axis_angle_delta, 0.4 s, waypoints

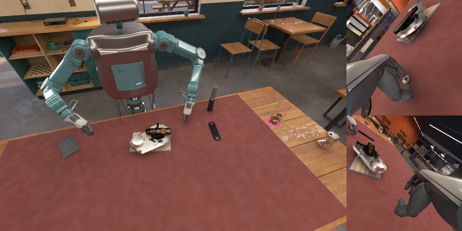R 455 -270 156, 19 16 -97, 74 62 25, 18, tips 17 23 106, 17 70 108, 6 44 74. L 364 326 2, 2 -1 -100, -87 50 -3, 20, tips 17 -22 106, 17 -72 108, 6 -44 74. Base. Camera 1102 0 850, -67 21 -71, 29 96 1

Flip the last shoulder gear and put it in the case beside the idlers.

right rotation: -0.25 0.60 0.76 0.2; gripper: 1.8; thumb: 0.0 0.0 0.0; index: 0.0 0.0 0.0; middle: 0.0 0.0 0.0
left position: -0.1 -0.1 -0.5; gripper: 2.0; thumb: 0.0 0.0 0.0; index: 0.0 0.0 0.0; middle: 0.0 0.0 0.0
